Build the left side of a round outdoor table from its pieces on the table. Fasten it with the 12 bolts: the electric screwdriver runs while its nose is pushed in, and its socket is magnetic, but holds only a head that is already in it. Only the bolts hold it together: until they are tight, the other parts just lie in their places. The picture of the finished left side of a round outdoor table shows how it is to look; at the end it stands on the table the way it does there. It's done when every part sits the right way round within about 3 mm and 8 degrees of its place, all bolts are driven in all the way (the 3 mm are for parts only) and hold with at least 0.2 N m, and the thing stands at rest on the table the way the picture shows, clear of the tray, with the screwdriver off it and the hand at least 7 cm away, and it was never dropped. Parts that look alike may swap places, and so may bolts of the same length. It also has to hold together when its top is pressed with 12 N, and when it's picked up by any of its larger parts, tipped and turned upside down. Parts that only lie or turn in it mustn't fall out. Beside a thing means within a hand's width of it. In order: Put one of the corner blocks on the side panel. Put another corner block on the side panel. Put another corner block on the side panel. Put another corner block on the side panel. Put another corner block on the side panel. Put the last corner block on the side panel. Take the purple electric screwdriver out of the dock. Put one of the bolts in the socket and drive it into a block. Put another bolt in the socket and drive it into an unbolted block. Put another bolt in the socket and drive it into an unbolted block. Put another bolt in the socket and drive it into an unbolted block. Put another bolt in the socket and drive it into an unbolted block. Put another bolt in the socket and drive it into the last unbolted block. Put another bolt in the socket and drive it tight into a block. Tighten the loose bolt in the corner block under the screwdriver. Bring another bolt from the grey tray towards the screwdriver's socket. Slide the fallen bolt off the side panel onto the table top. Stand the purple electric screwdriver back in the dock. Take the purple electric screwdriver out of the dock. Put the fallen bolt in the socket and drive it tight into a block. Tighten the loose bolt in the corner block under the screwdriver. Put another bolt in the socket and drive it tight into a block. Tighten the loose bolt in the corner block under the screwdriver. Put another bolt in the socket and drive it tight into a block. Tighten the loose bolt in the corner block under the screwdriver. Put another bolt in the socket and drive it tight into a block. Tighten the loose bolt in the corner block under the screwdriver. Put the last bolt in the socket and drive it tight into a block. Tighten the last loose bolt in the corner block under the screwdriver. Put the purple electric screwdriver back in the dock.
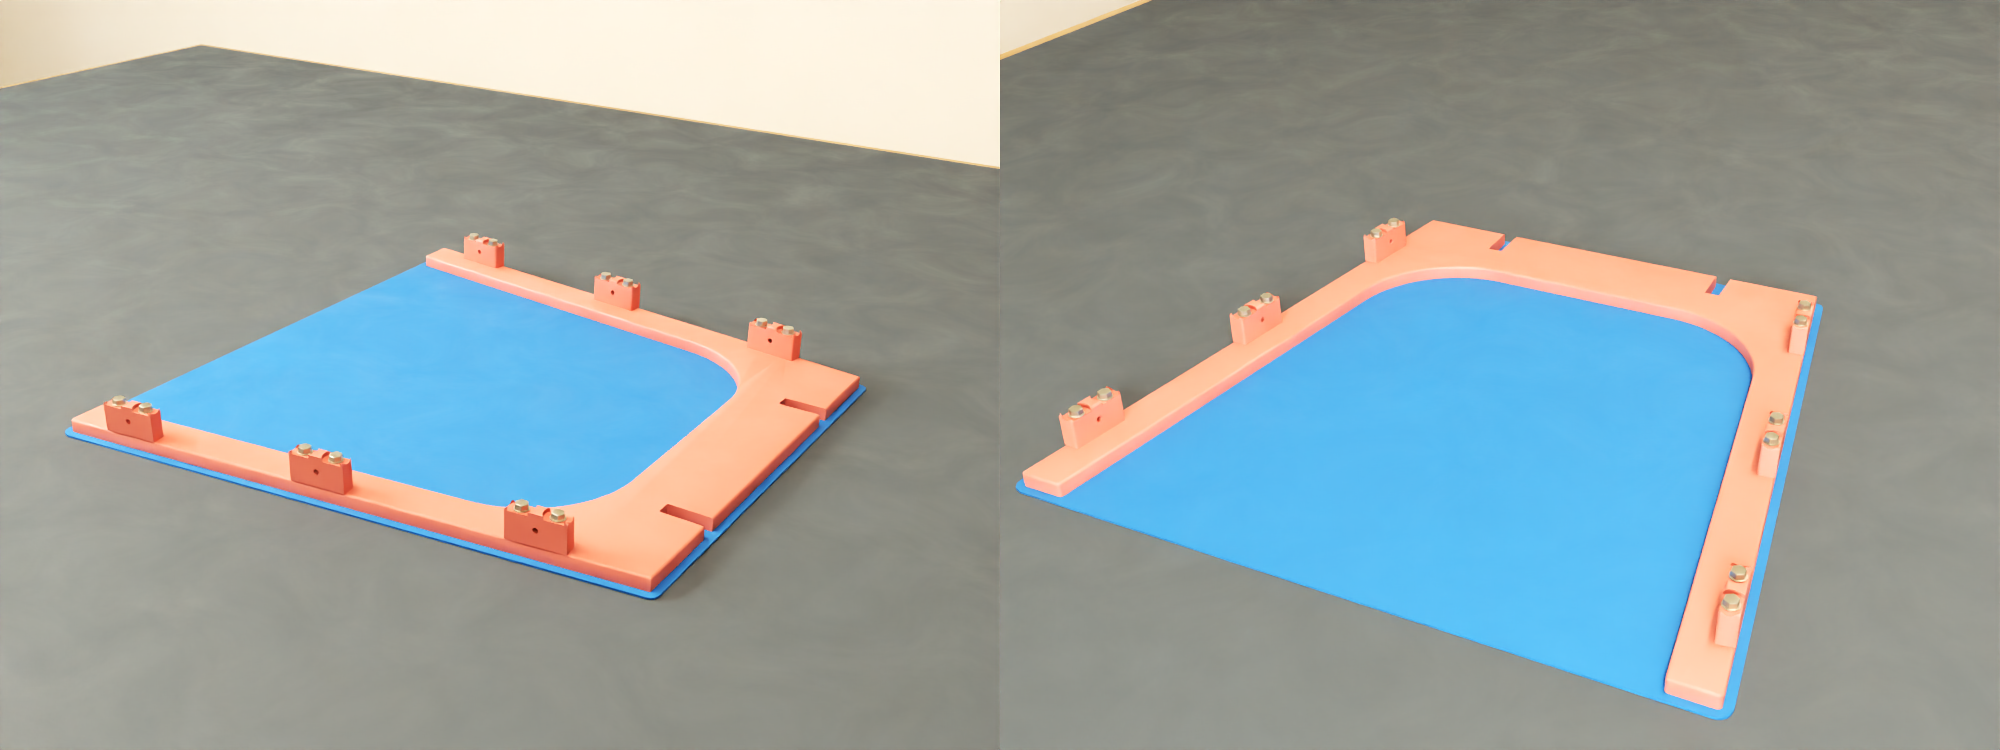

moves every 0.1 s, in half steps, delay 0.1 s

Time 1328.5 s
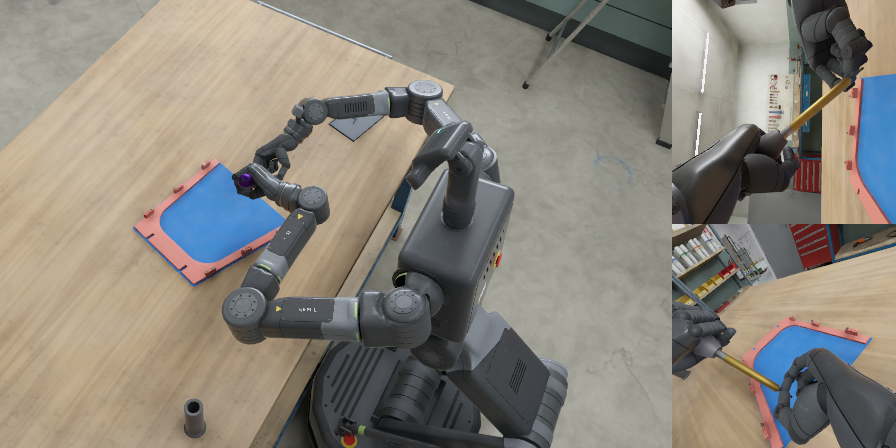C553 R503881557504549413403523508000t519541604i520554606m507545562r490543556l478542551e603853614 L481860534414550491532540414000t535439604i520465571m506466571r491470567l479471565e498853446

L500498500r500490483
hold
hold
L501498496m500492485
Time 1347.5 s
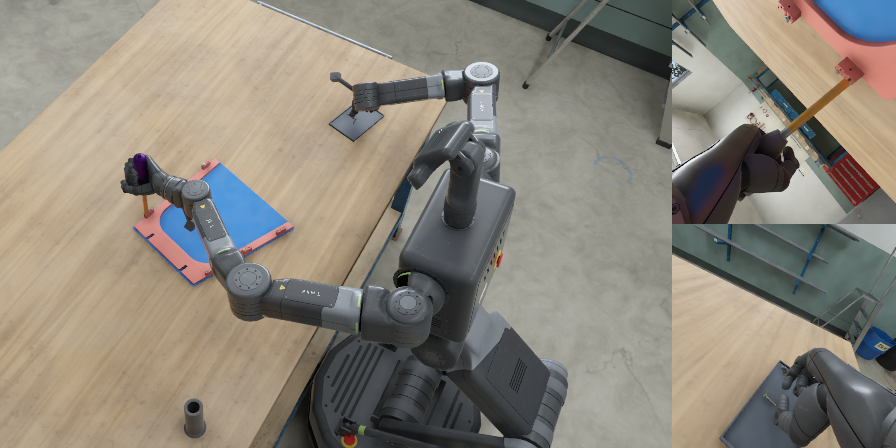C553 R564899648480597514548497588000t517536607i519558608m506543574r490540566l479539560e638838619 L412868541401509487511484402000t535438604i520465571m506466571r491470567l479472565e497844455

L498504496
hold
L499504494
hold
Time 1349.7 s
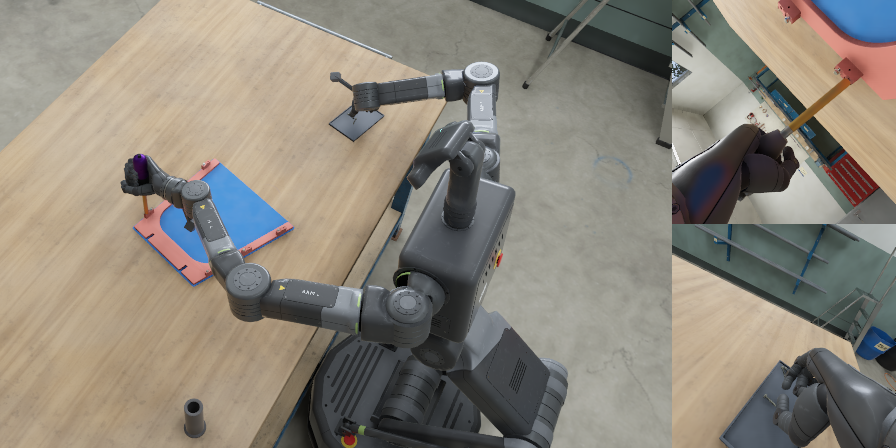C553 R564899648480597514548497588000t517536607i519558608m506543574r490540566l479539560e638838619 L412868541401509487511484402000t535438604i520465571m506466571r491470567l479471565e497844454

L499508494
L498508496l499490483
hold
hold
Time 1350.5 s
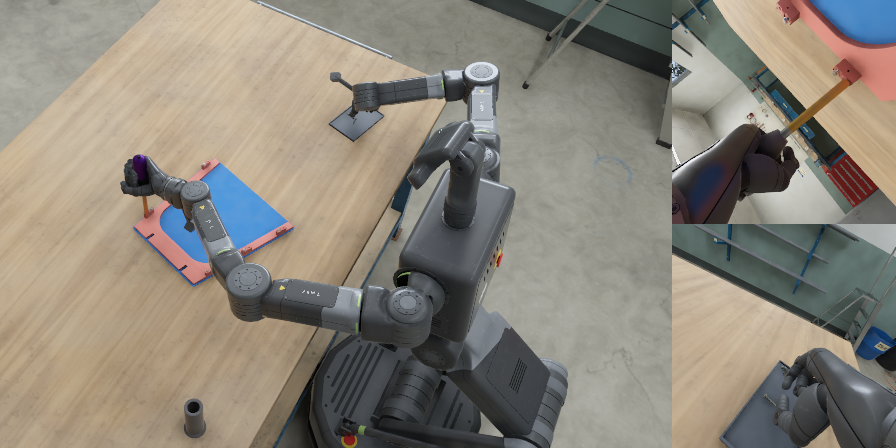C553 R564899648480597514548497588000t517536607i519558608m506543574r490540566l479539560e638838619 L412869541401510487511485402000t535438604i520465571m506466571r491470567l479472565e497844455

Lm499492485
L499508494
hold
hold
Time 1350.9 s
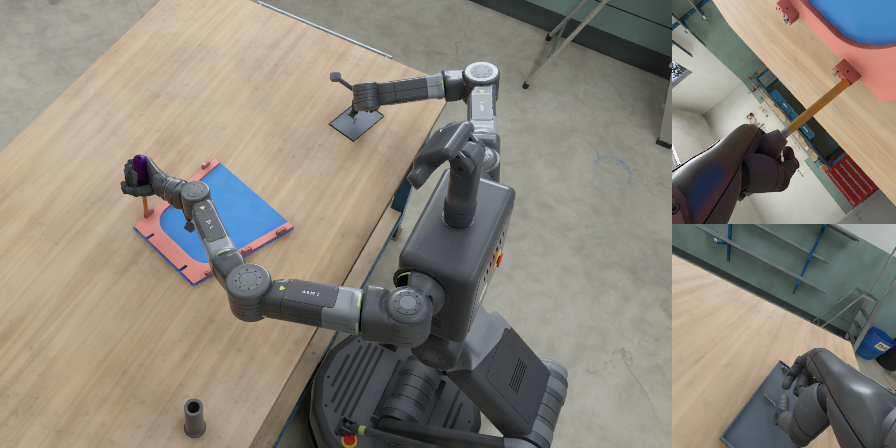C553 R564899648480597514548497588000t517536607i519558608m506543574r490540566l479539560e638838619 L412869541401510487511485402000t535438604i520465571m505466571r491470567l479472565e497845455

L500508497
hold
hold
Lm500491486
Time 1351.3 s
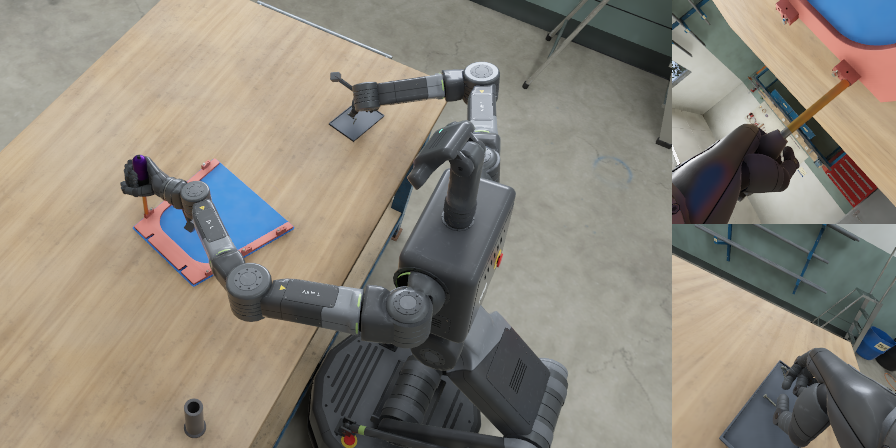C553 R564899648480597514548497588000t517536607i519558608m506543574r490540566l479539560e638838619 L412869541401510487511485402000t535438604i520465571m505466571r491470567l479472565e498845455

L499506494
L501508496
hold
hold
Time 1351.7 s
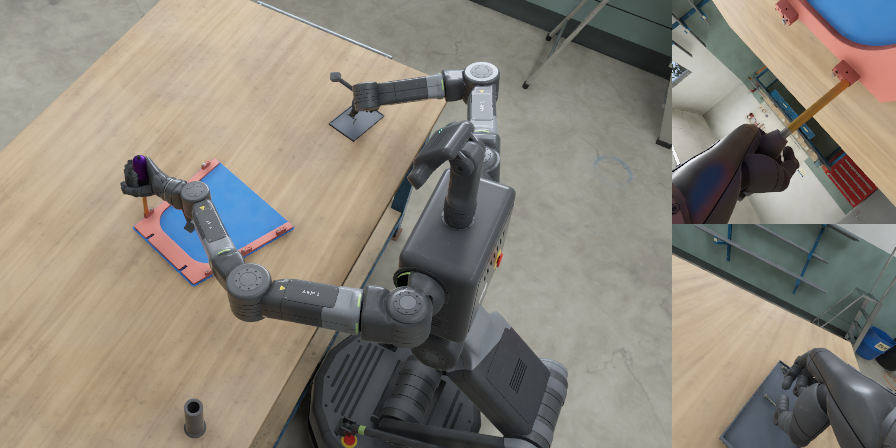C553 R564899648480597514548497588000t517536607i519558608m506543574r490540566l479539560e638838619 L412869541401510487511485402000t535438604i520465571m505466571r491470567l479472565e497845455

hold
Lm500491486
hold
hold
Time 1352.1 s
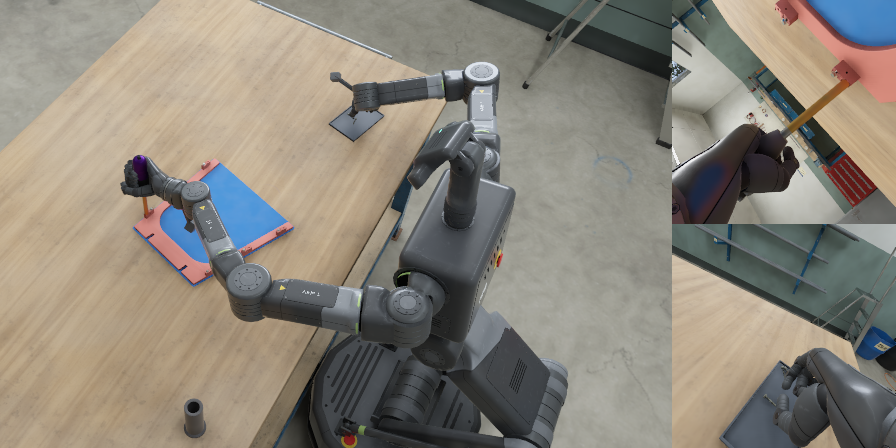C553 R564899648480597514548497588000t517536607i519558608m506543574r490540566l479539560e638838619 L412869541401510487512485402000t535438604i520465571m505466571r491470567l479472565e498845455

hold
hold
hold
hold
hold
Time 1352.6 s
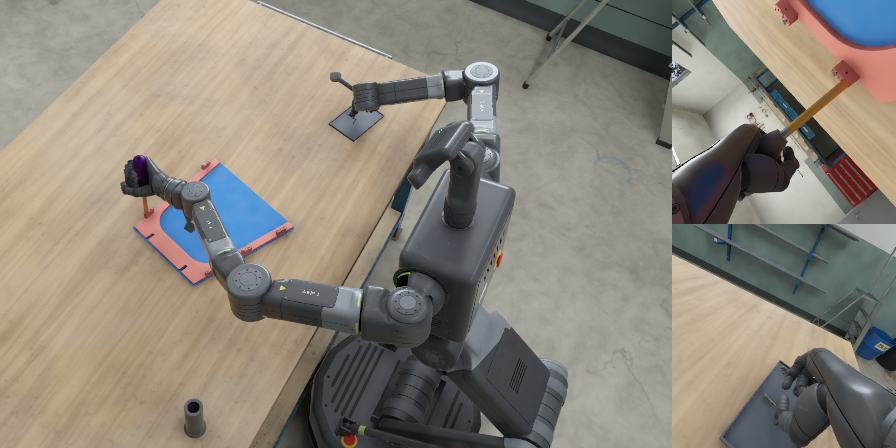C553 R564899648480597514548497588000t517536607i519558608m506543574r490540566l479539560e638838619 L412869541401510487511485402000t535438604i520465571m505466571r491470567l479472565e498845455

hold
Ll500489482
hold
hold
Lm501491486
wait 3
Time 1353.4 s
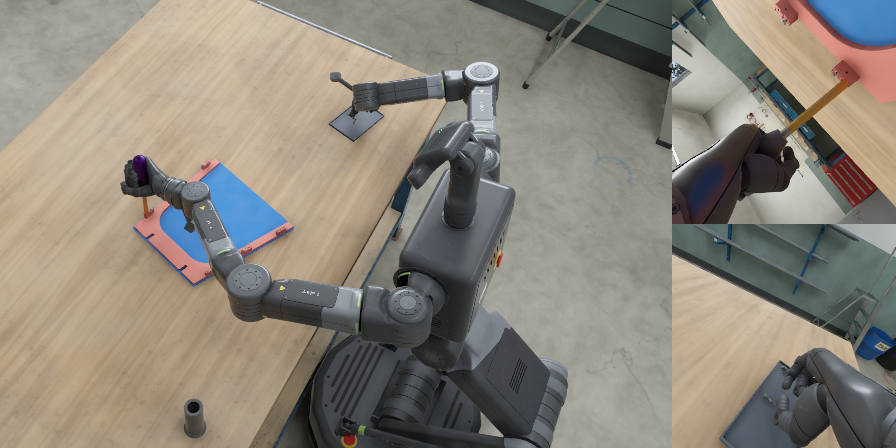C553 R564899648480597514548497588000t517536607i519558608m506543574r490540566l479539560e638838619 L412869541401510487511485402000t535438604i520465571m506466571r491470567l479471565e498845455

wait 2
Lm500491486
hold
L501504496497498503500l499489483
L501500496499496502500
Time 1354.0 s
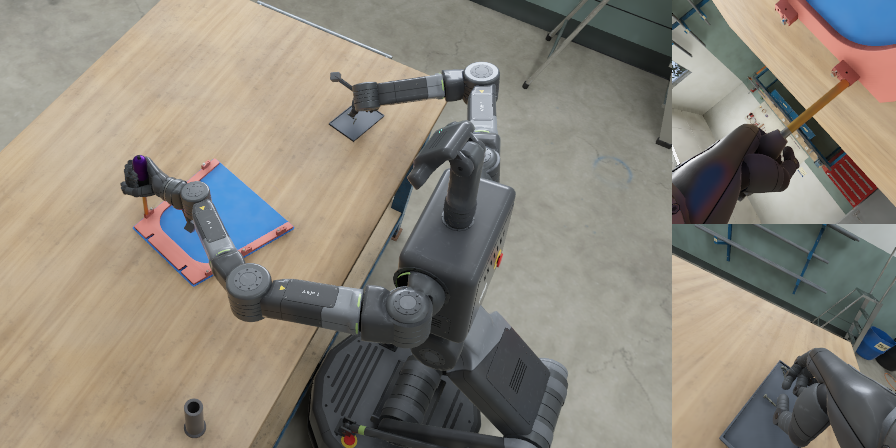C553 R564899648480597514548497588000t517536607i519558608m506543574r490540566l479539560e638838619 L412869541401510487511485402000t535438604i520465571m506466571r491470567l479471565e498845455

L501496496499494502500
L503494497498494499500m499491486
L503492497
L503490497
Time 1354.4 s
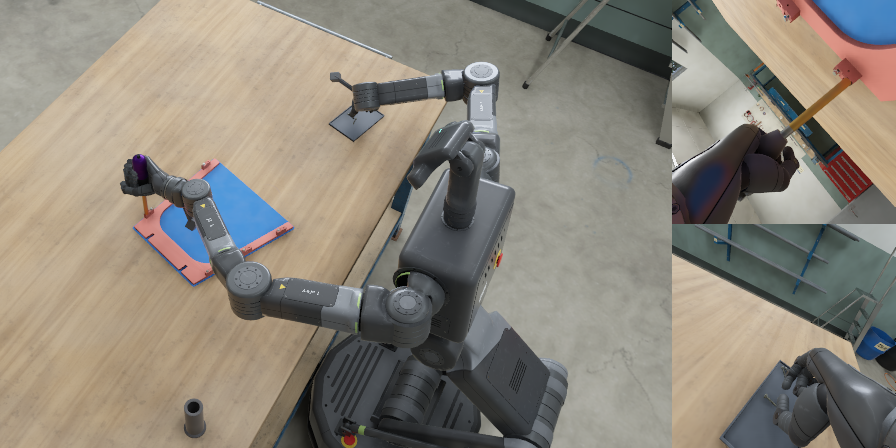C553 R564899648480597514548497588000t517536607i519558608m506543574r490540566l479539560e638838619 L412869540402510484515484402000t535438604i520465571m506466571r491470567l479471565e498844456

L504488498
L503486497
L503486497
L503490497
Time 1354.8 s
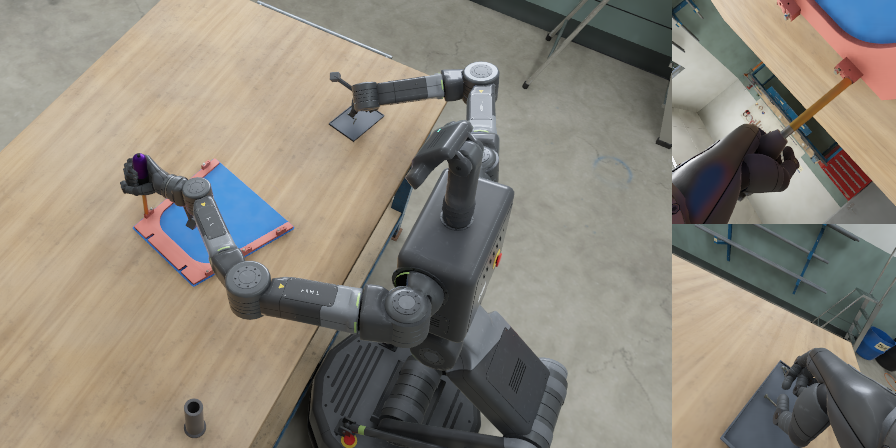C553 R564899648480597514548497588000t517536607i519558608m506543574r490540566l479539560e638838619 L412868540402510483515484403000t535438604i520465571m505466571r491470567l479471565e497844456

hold
hold
Li502492486
Lm500492486
hold
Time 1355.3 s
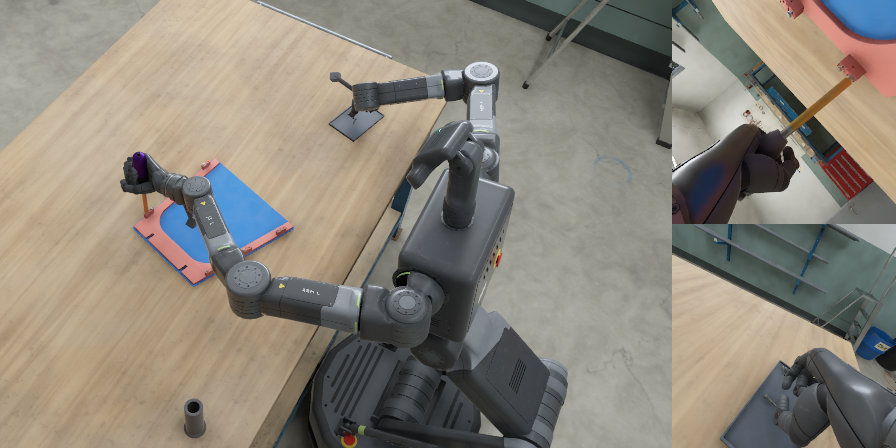C553 R564899648480597514548497588000t517536607i519558608m506543574r490540566l479539560e638838619 L412867540402510483515484403000t535438604i520465571m505466571r491470567l479471565e497843456

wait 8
Li501491486
hold
L501496498
L503492503
L508488506501502498500
L511490509501504498500
L512496510501506498500
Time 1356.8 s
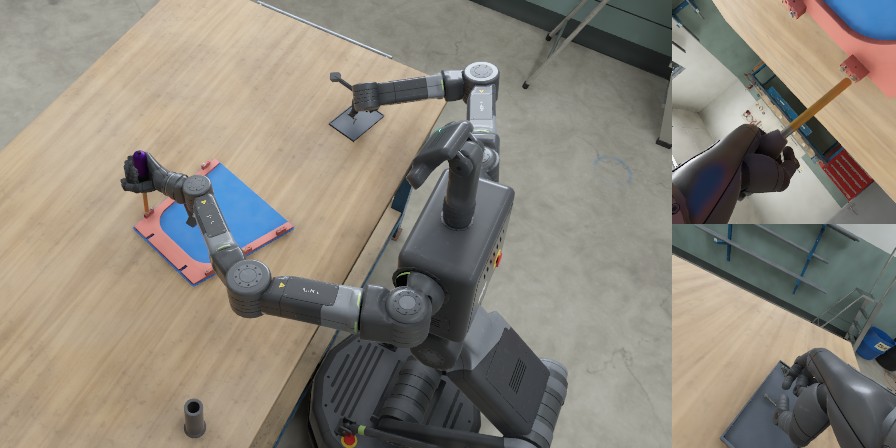C553 R564899648480597514548497588000t517536607i519558608m506543574r490540566l479539560e638838619 L413866541402510484515484402000t536438604i520465571m505466571r491470567l479471565e497843456

L510498510
L508496509501504498500l499490482
hold
L503496500
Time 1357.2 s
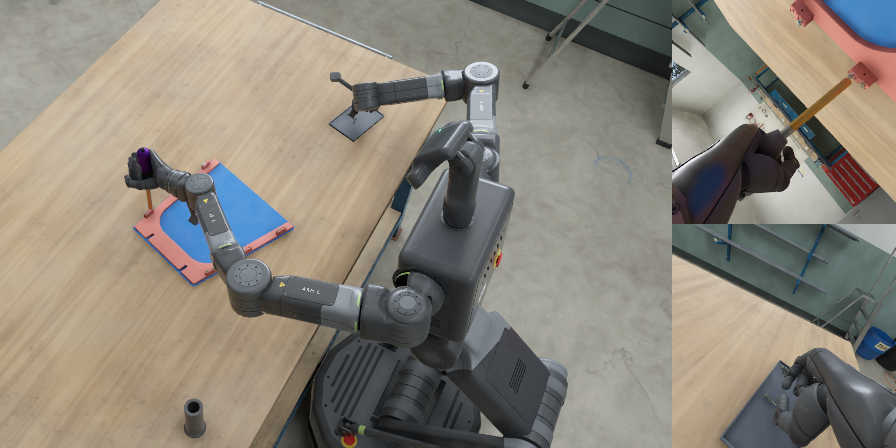C553 R564899648480597514548497588000t517536607i519558608m506543574r490540566l479539560e638838619 L414866544401510487512484402000t536438604i520465571m505466571r491470567l479471565e498843457

hold
hold
hold
Lm500491486
hold
hold
hold
Ll500489482
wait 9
Ll499490482
hold
Lr498489485
L501498498
hold
L501500498
L503502497
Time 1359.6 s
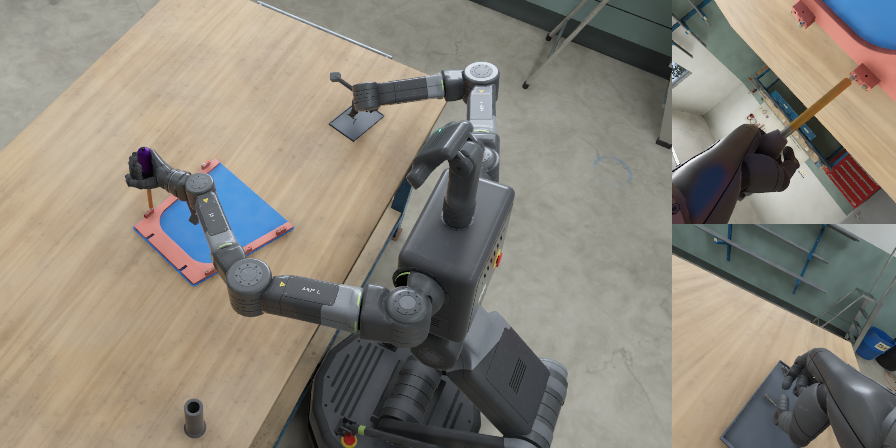C553 R564899648480597514548497588000t517536607i519558608m506543574r490540566l479539560e638838619 L414866544401510487511484402000t536438604i520465571m506466571r491470567l479471565e498843457

L503504497r499490484
L501504496
L500502497
Li501491486
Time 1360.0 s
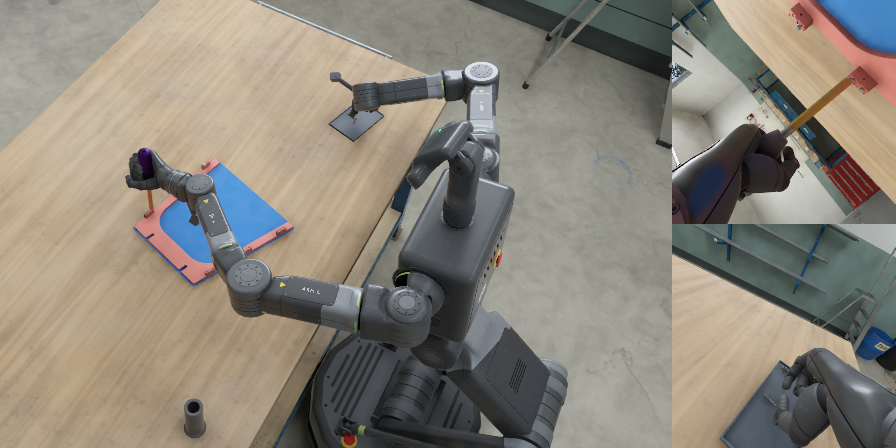C553 R564899648480597514548497588000t517536607i519558608m506543574r490540566l479539560e638838619 L414867544401510487511484402000t536438604i520465571m506466571r491470567l479471565e498844457

L501496498
hold
hold
hold
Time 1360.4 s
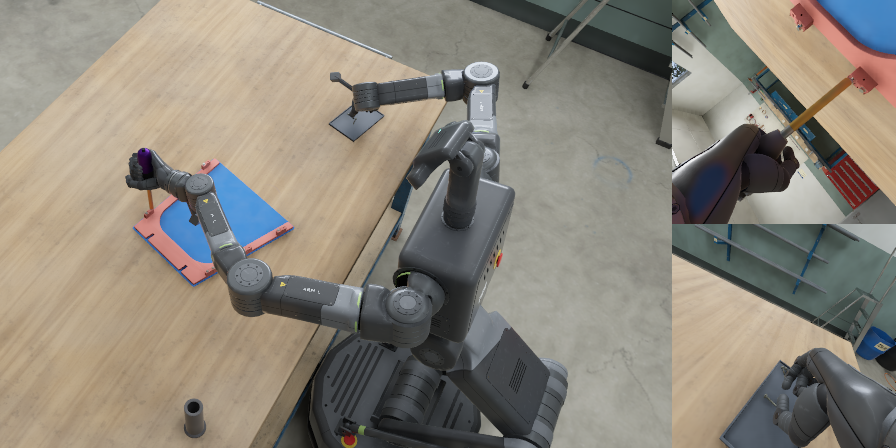C553 R564899648480597514548497588000t517536607i519558608m506543574r490540566l479539560e638838619 L414867544401510487511484402000t535438604i520465571m505466571r491470567l479471565e498844457

Lm500492485
hold
hold
hold
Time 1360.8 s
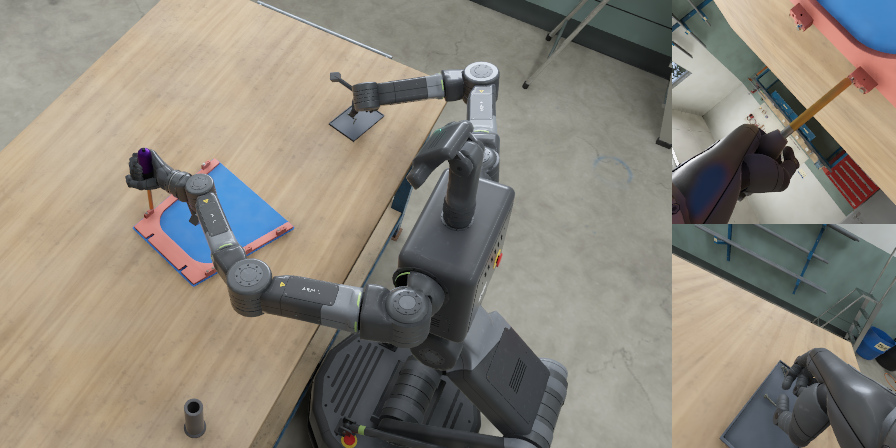C553 R564899648480597514548497588000t517536607i519558608m506543574r490540566l479539560e638838619 L414867544401510487511484402000t535438604i520465571m506466571r491470567l479471565e498844457

L501498496500500500500
L501502496499500502500
L501504496
L501506496500500503500
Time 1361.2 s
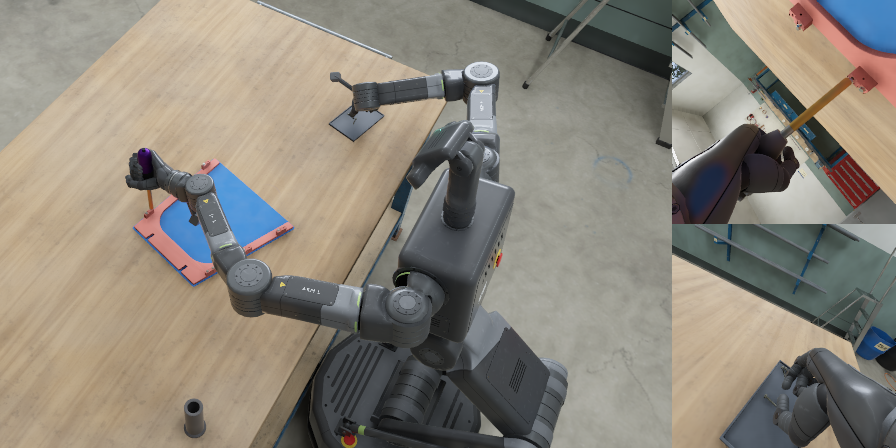C553 R564899648480597514548497588000t517536607i519558608m506543574r490540566l479539560e638838619 L414867544401510487511484402000t535438604i520465571m506466571r491470567l479472565e498844457

L501508496
L498510496
L498512496499500502500
L501512496
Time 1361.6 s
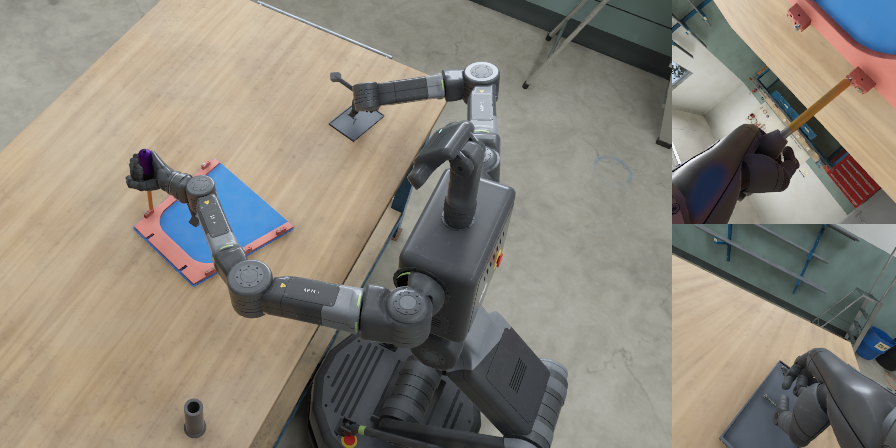C553 R564899648480597514548497588000t517536607i519558608m506543574r490540566l479539560e638838619 L414868544401509487511484402000t535438604i520465571m505466571r491470567l479472565e498845457

Lm500491486
L501508496
hold
Lr499490483l500489482
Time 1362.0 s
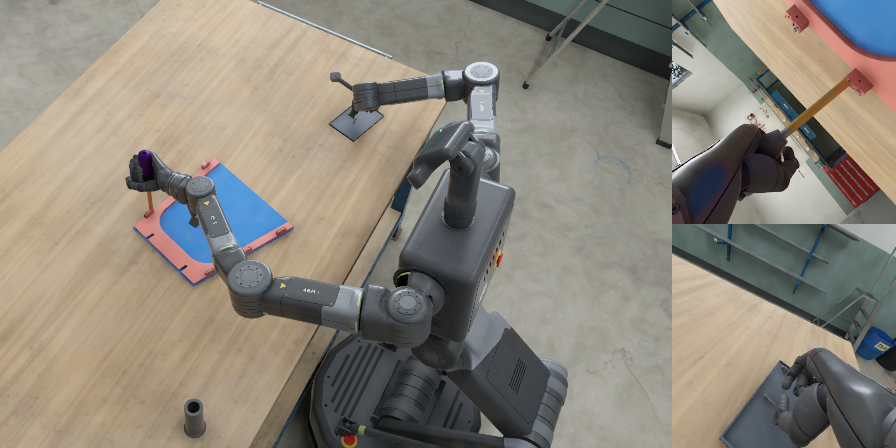C553 R564899648480597514548497588000t517536607i519558608m506543574r490540566l479539560e638838619 L414868544401509487511484402000t535438604i520465571m505466571r491470567l479472565e498845457

L501508498
hold
L501508496
L501508496
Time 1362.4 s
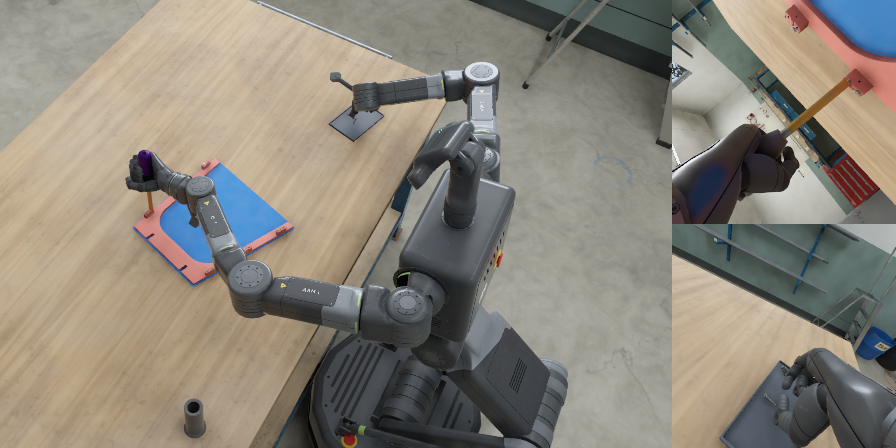C553 R564899648480597514548497588000t517536607i519558608m506543574r490540566l479539560e638838619 L414869544401509487511484402000t535438604i520465571m505466571r491470567l479471565e498845457

hold
L500510497
hold
hold
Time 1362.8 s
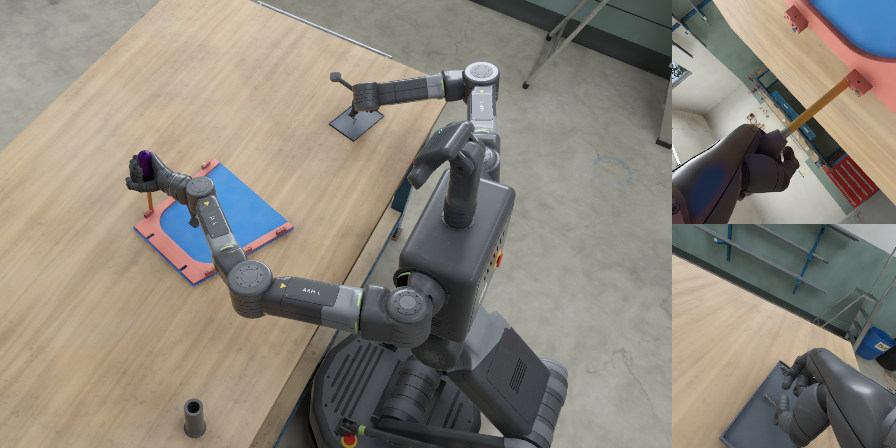C553 R564899648480597514548497588000t517536607i519558608m506543574r490540566l479539560e638838619 L414869544401509487511484402000t535438604i520465571m506466571r491470567l479471565e498845457

hold
hold
L503508497
hold
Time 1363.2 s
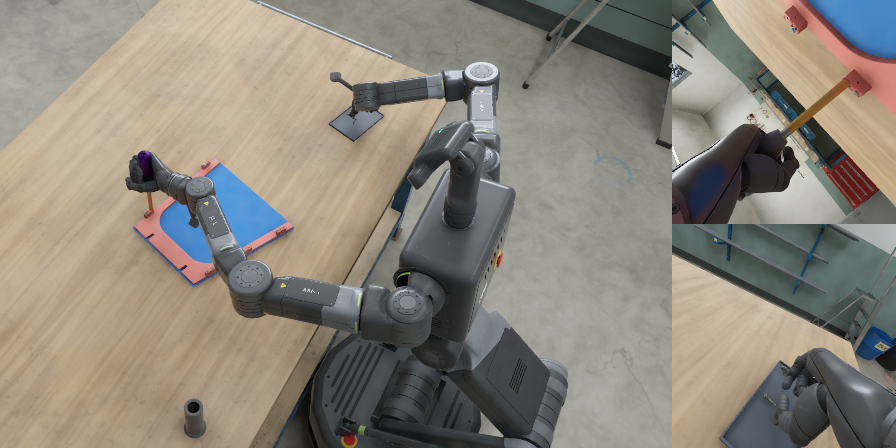C553 R564899648480597514548497588000t517536607i519558608m506543574r490540566l479539560e638838619 L414869544401510487511484402000t535438604i520465571m505466571r491470567l479471565e498845457

hold
hold
L503508497
L503510497l499490483
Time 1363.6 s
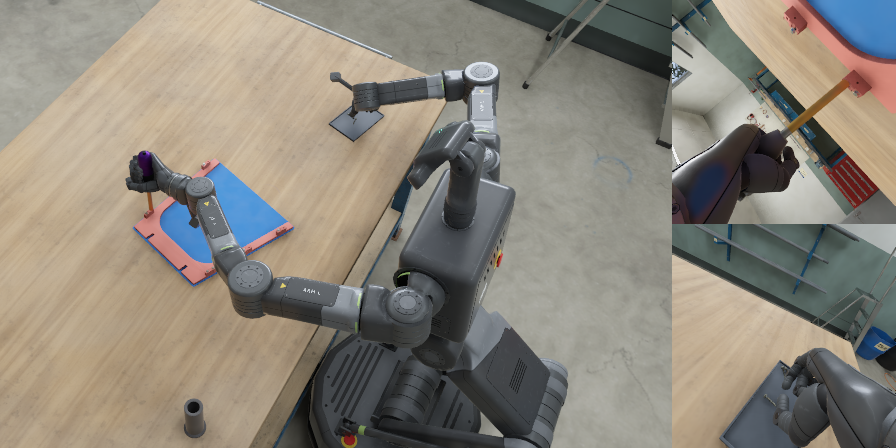C553 R564899648480597514548497588000t517536607i519558608m506543574r490540566l479539560e638838619 L414869544401509487511484402000t535438604i520465571m505466571r491470567l479471565e498846457

hold
hold
hold
hold
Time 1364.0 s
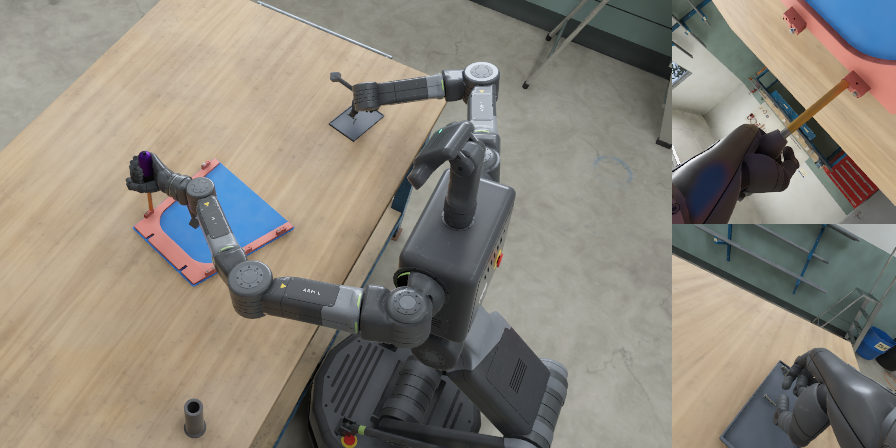C553 R564899648480597514548497588000t517536607i519558608m506543574r490540566l479539560e638838619 L414869544401509487511484402000t535438604i519465571m505466571r491470567l479472565e498846457

Lr500489484
hold
hold
Ll500489483
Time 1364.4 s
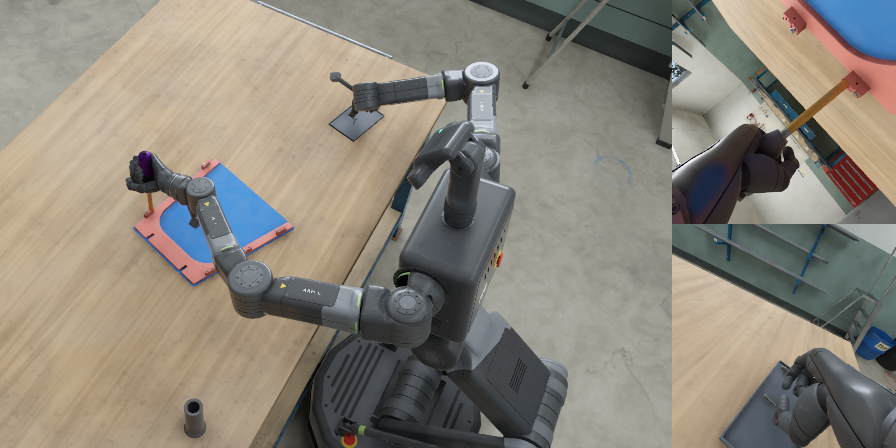C553 R564899648480597514548497588000t517536607i519558608m506543574r490540566l479539560e638838619 L414869544401509487511484402000t535438604i519465571m505466571r491470567l479472565e498846457

hold
Li502491486
Lr499489484
hold
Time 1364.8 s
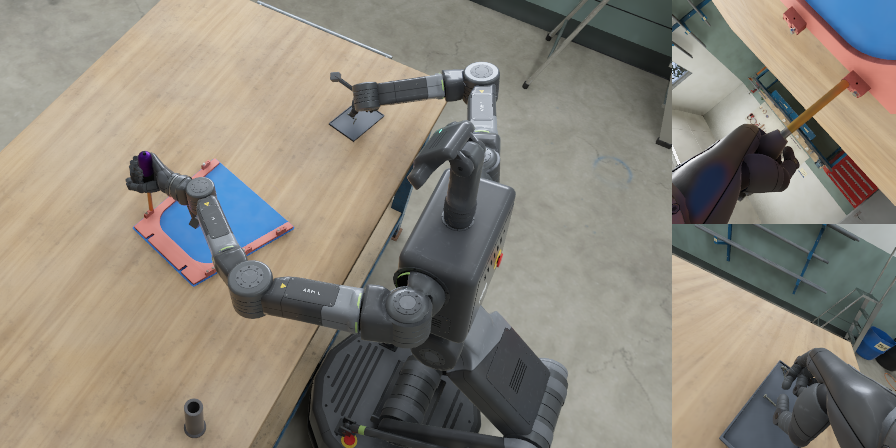C553 R564899648480597514548497588000t517536607i519558608m506543574r490540566l479539560e638838619 L414869544401509487511484402000t535438604i520465571m506466571r492470567l479471565e498846457

hold
hold
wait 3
L501504498r498489484
L501496498498500499500
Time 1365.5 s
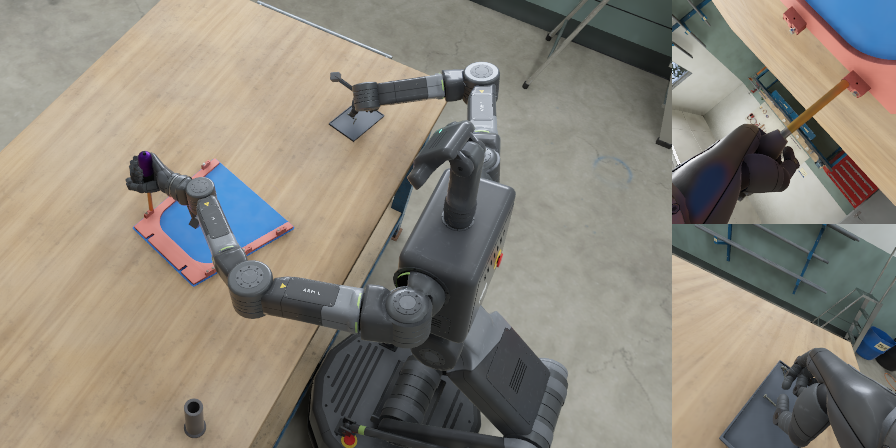C553 R564899648480597514548497588000t517536607i519558608m506543574r490540566l479539560e638838619 L414869544401509487511484402000t535438604i520465571m506466571r491470567l479471565e498846457

L503492500
L504496498
L505502497
L502512494500502503500
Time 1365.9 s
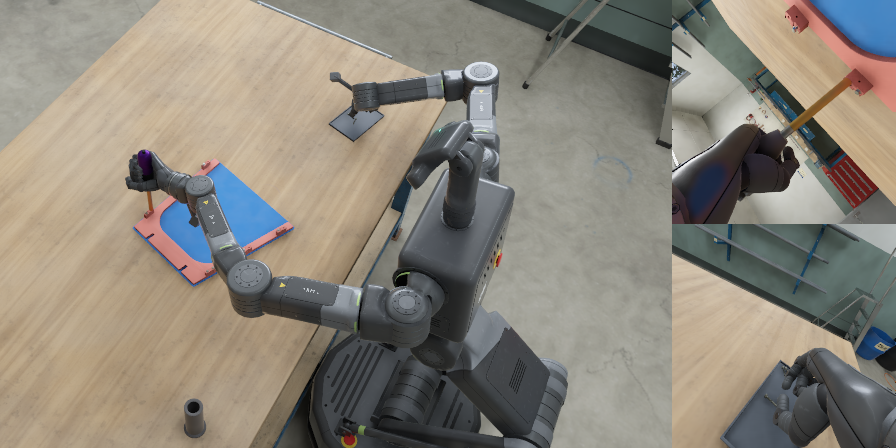C553 R564899648480597514548497588000t517536607i519558608m506543574r490540566l479539560e638838619 L414868544401510487511484402000t535438604i520465571m506466571r491470567l479471565e498845457

L502514494500500503500
L501512496499500502500l499490483
L500502497i501491486r499489485
L501494498498502499500
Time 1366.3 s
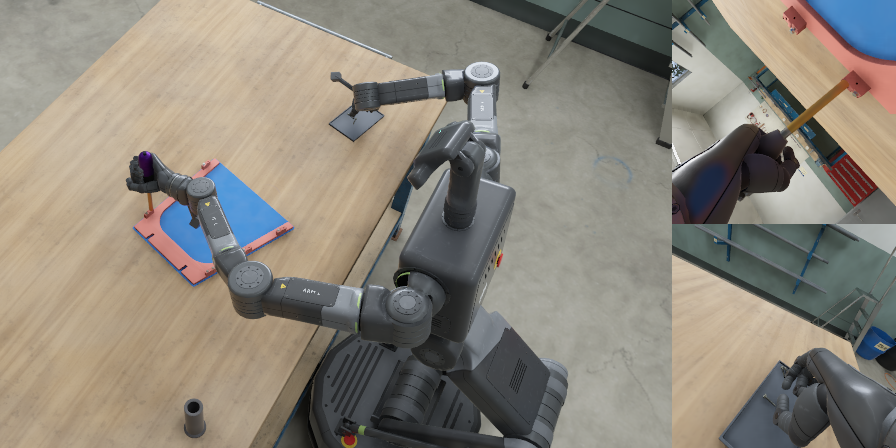C553 R564899648480597514548497588000t517536607i519558608m506543574r490540566l479539560e638838619 L415869544401509487512484402000t536438604i520465571m506466571r491470567l479471565e498846457

L501492498
hold
L503502497
L503510497500500503500
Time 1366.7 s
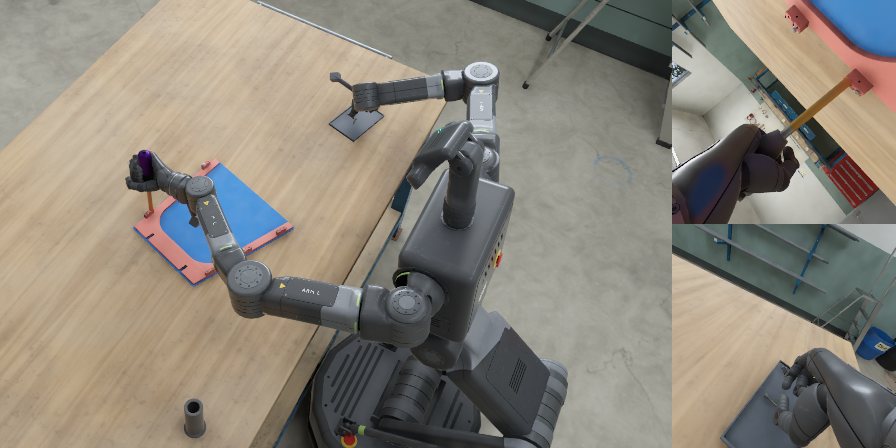C553 R564899648480597514548497588000t517536607i519558608m506543574r490540566l479539560e638838619 L414868544401509487511484402000t535438604i520465571m506466571r491470567l479472565e498845457

L503514497
L501512496499500502500
L500504497l500489483
L501500496497496500500
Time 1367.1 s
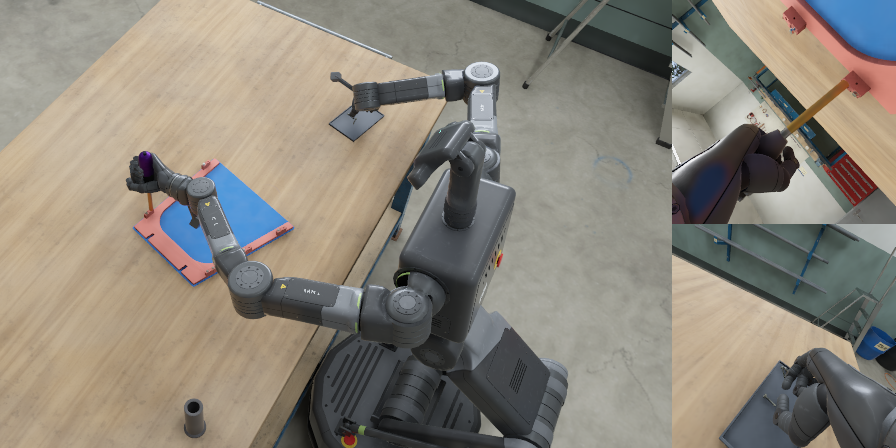C553 R564899648480597514548497588000t517536607i519558608m506543574r490540566l479539560e638838619 L415869544401509487512484402000t535438604i520465571m505466571r491470567l479472565e498846457

L501494496498494499500
L501492496498494499500
L503492497
L503490497
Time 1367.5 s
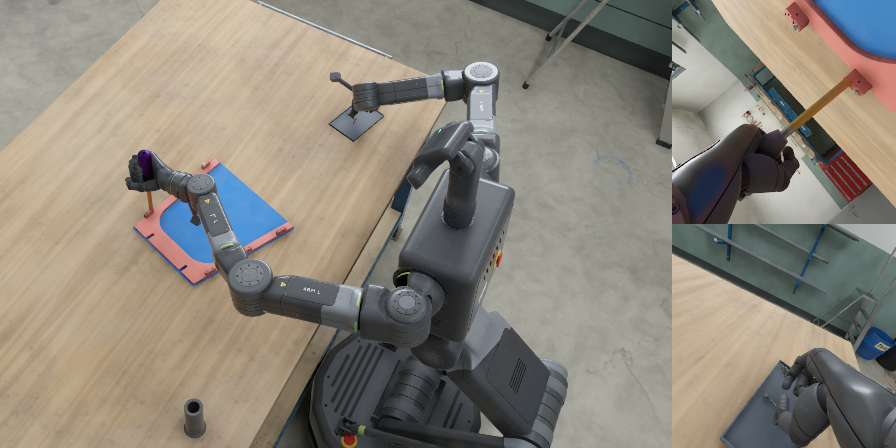C553 R564899648480597514548497588000t517536607i519558608m506543574r490540566l479539560e638838619 L414869544402510483515484403000t535438604i520465571m506466571r491470567l479471565e498845458

L503488497500500500500r499490484
L503486497
L503484497
hold
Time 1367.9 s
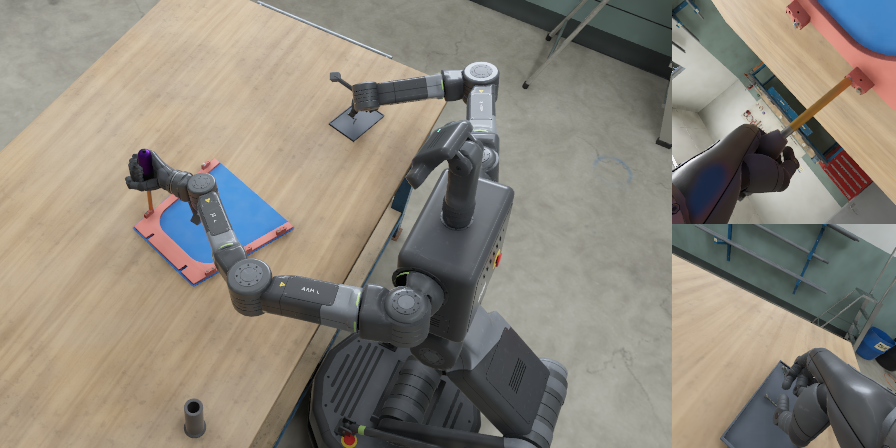C553 R564899648480597514548497588000t517536607i519558608m506543574r490540566l479539560e638838619 L414868544402509483515484403000t535438604i520465571m506466571r491470567l479471565e498845458

hold
hold
L501496498
Ll499490483
hold
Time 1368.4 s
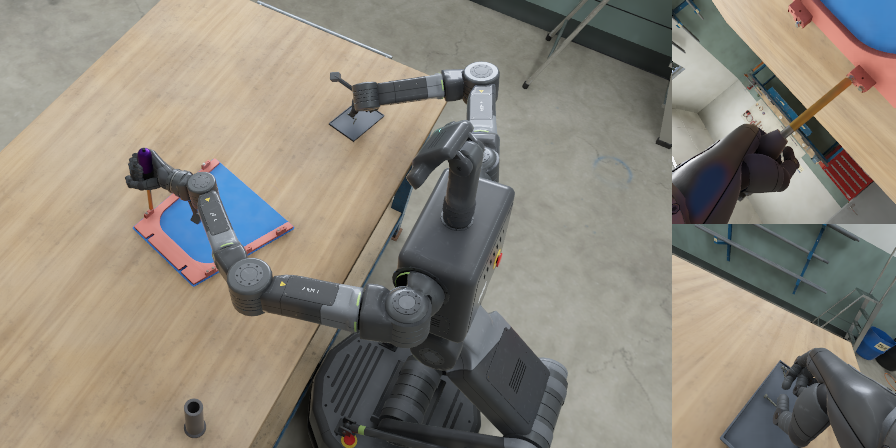C553 R564899648480597514548497588000t517536607i519558608m506543574r490540566l479539560e638838619 L415867544402509483515483403000t535438604i520465571m506466571r491470567l479471565e498845458

L500496497501500498500
hold
Lm499491487
hold
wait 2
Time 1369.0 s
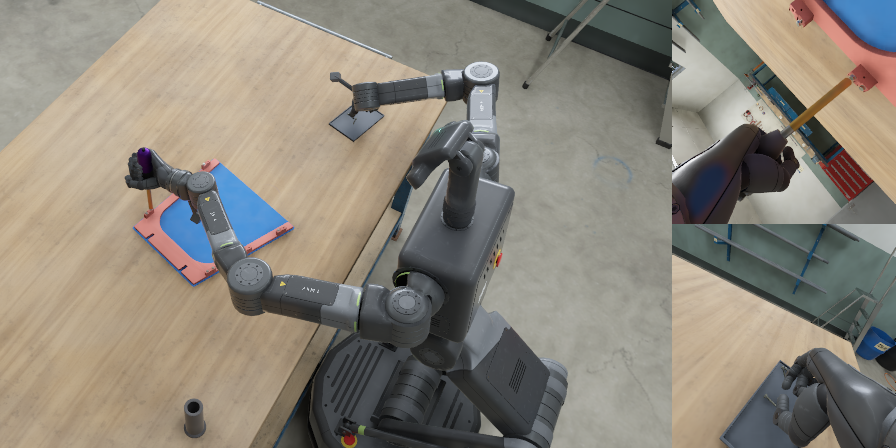C553 R564899648480597514548497588000t517536607i519558608m506543574r490540566l479539560e638838619 L414867544402510483515484403000t535438604i520465571m505466571r491470567l479471565e498845458

Lm500491486
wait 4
L499496492501498498500
L494496482501496498500
L489496478501494498500
L490496481
L494496488500496500500l500489482
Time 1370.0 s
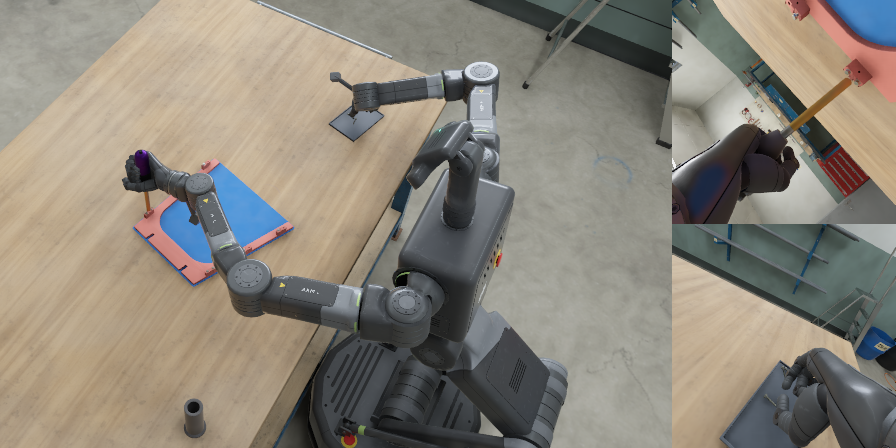C553 R564899648480597514548497588000t517536607i519558608m506543574r490540566l479539560e638838619 L413867541402510480518484403000t535438604i520465571m505466571r491470567l479471565e498845457

L499498492
hold
L501498496
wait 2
L501496496
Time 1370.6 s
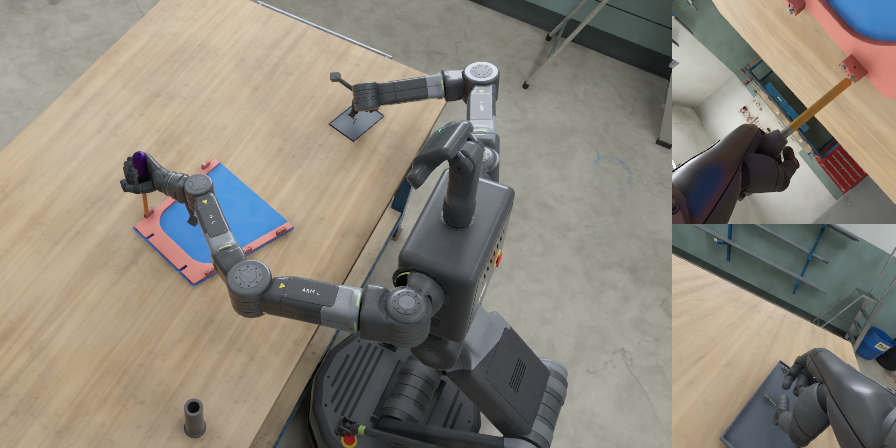C553 R564899648480597514548497588000t517536607i519558608m506543574r490540566l479539560e638838619 L412867540403509479519484403000t535438604i520465571m505466571r491470567l479471565e498845457

hold
hold
Lr499490483
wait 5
Ll499490483
hold
Lm500492485
hold
hold
hold
L501498496
hold
hold
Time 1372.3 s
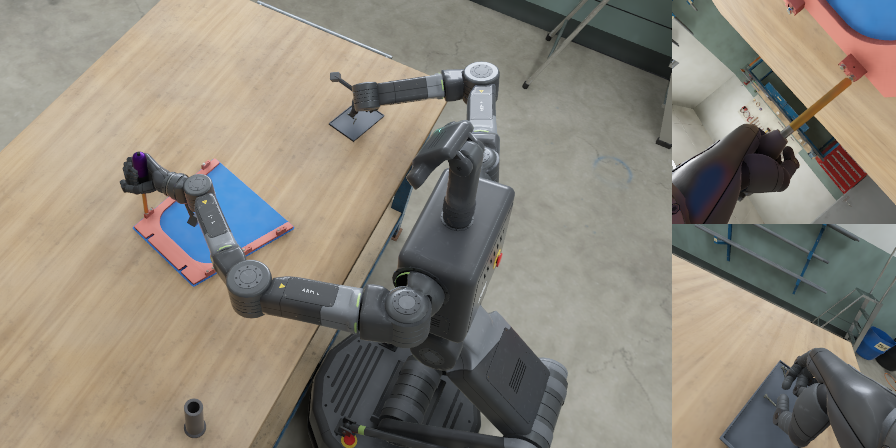C553 R564899648480597514548497588000t517536607i519558608m506543574r490540566l479539560e638838619 L412867540403509479519484403000t535438604i520465571m505466571r491470567l479471565e498845457

L503498497
L503502497r499490484
L501504498m500491486
L501504498
hold
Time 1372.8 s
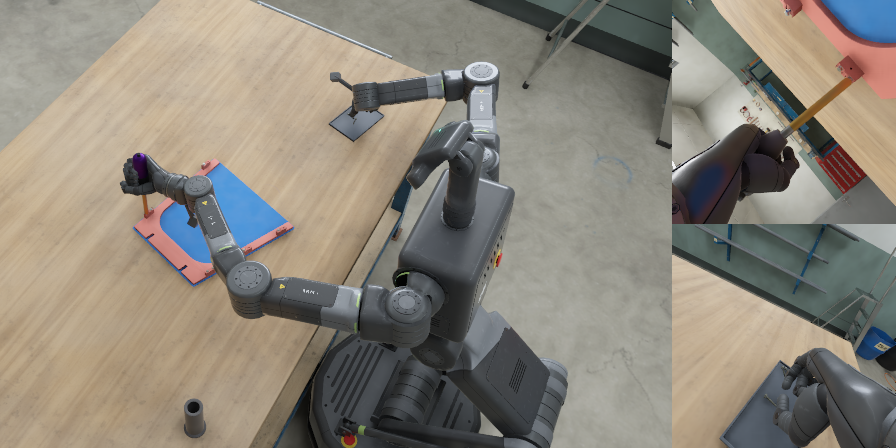C553 R564899648480597514548497588000t517536607i519558608m506543574r490540566l479539560e638838619 L412868540403509479519484403000t535438604i520465571m505466571r491470567l479471565e498845457

L503500497
L503500497
L503504497500500500500l500489482
L501510496
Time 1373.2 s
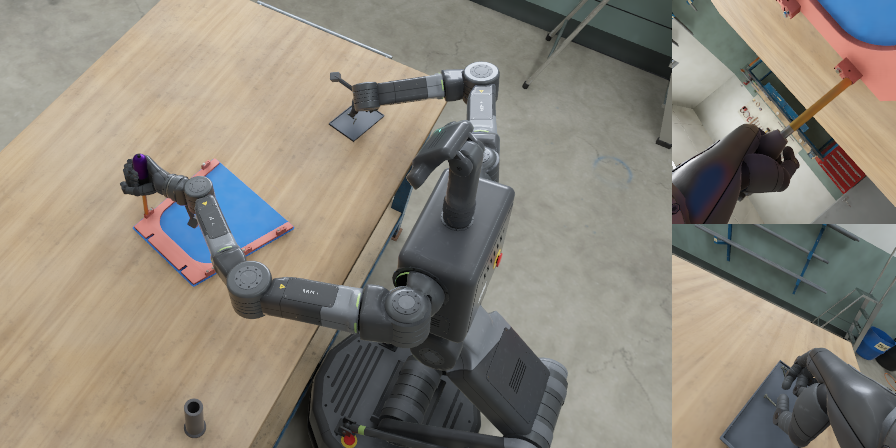C553 R564899648480597514548497588000t517536607i519558608m506543574r490540566l479539560e638838619 L412868540403509479519484403000t535438604i520465571m506466571r491470567l479471565e498846457

L501514496499500502500
L501516496
L500514497499500502500e502504504
L500510497r499489484
